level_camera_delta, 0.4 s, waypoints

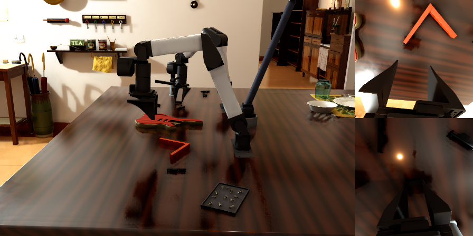R 11 480 1986, -5 99 -11, -96 -2 27, 38. L -86 374 1306, -3 100 -2, -5 -2 -100, 75. Camera 1262, 0 28 96, 100 -1 0

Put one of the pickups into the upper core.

R497477484503477501496
